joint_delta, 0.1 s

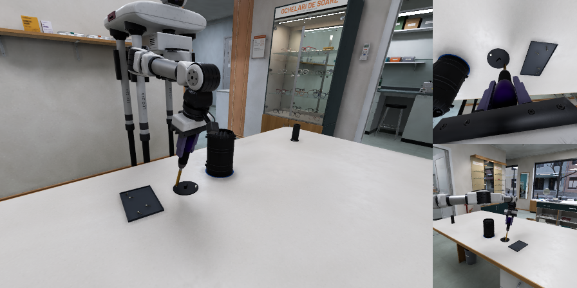R joints 56 95 -101 63 -81 103 -5, 757 -281 153, -33 -4 -94, 19 -98 -2, 35. Torso joints 653. Base. Camera 1242 -581 377, -71 62 -34, 65 76 3

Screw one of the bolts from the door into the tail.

R506505504510500496504490 B500500500
